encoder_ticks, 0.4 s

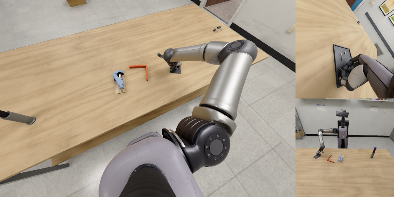R joints 119 57 31 93 71 68 -61, 494 -400 0, -1 5 -100, 19 -98 -5, 0, tips 15 33 89, 16 46 90, 5 36 60, -8 34 53. Torso joints 669. Base. Head -24 64. Camera 107 -27 561, 40 -18 -90, -41 -91 0
3397,2692,2396,3101,2851,2823,1358,0,15,33,89,16,46,90,5,36,60,-8,34,53,669,0,0,2048,1776,2776

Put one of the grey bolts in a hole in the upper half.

3396,2690,2396,3101,2851,2822,1359,0,15,36,87,16,42,88,5,36,56,-8,34,51,669,0,0,2048,1777,2776
